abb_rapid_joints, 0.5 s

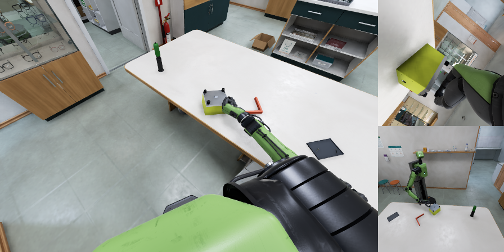R joints -10 43 84 19 -47, 547 -442 882, 88 -47 0, 47 88 0, 5, tips 15 32 125, 16 59 126, 7 45 63, -10 43 56. Torso joints 692. Base. Head -22 56. Camera 116 -27 1435, 52 -21 -83, -38 -93 0
MoveAbsJ [-9.6,43.3,84.0,19.2,-47.2], vmax, fine, tool0;
g_MoveTo 5.5;
Set_thumb [15.4,31.8,124.5];
Set_index [15.6,59.4,125.6];
Set_middle [6.6,45.2,62.9];
Set_ring [-9.9,42.8,55.6];
Set_torso [691.6];
Set_base [0.0,0.0,0.0];
Set_head [-22.1,56.0];

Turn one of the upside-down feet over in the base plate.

g_MoveTo 0.0;
Set_thumb [15.4,40.8,121.5];
Set_index [17.4,51.2,123.4];
Set_middle [6.5,45.2,62.8];
Set_ring [-9.9,41.9,56.3];
Set_base [-0.1,0.0,0.0];
Set_head [-22.0,55.8];
